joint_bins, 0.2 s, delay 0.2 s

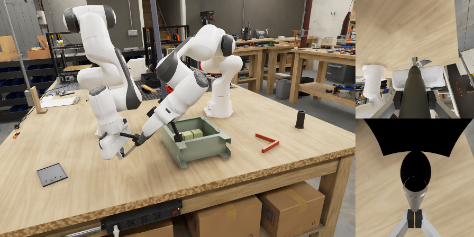R joints -9 13 13 146 24 16 -79, 527 -328 93, 9 17 -98, 86 -50 0, 2. L joints 34 49 6 68 45 64 -112, 598 -209 212, -36 -61 -71, 80 -59 10, 37. Camera 1413 -333 582, -89 26 -37, 30 95 -5

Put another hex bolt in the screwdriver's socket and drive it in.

128 128 128 128 128 128 128 1 129 127 126 129 130 128 151 86
